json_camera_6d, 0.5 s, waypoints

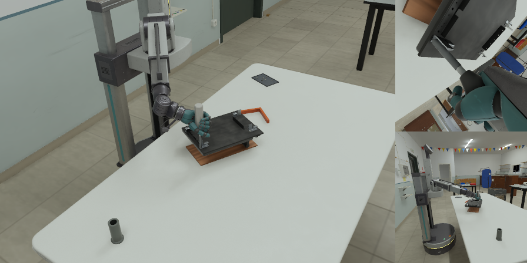R 50 7 1566, 65 54 -53, 66 -5 75, 0, tips 36 65 101, 19 31 74, 6 29 74, -8 26 69, -21 27 69. Base. Camera 1103, -4 -82 -57
{"arm": {"position": [0.050, 0.007, 1.566], "rotation": [-0.378, 0.839, 0.391, 0.657, -0.054, 0.752], "gripper": 0.000, "thumb": [0.036, 0.065, 0.101], "index": [0.019, 0.031, 0.074], "middle": [0.006, 0.029, 0.074], "ring": [-0.008, 0.026, 0.069], "little": [-0.021, 0.027, 0.069]}, "base": [0.000, 0.000, 0.000]}

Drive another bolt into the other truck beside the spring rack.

{"arm": {"position": [0.049, 0.010, 1.568], "rotation": [-0.380, 0.839, 0.389, 0.656, -0.052, 0.753], "gripper": 0.000, "thumb": [0.034, 0.071, 0.098], "index": [0.019, 0.030, 0.065], "middle": [0.005, 0.029, 0.072], "ring": [-0.008, 0.029, 0.052], "little": [-0.018, 0.028, 0.053]}, "base": [0.000, 0.000, 0.000]}
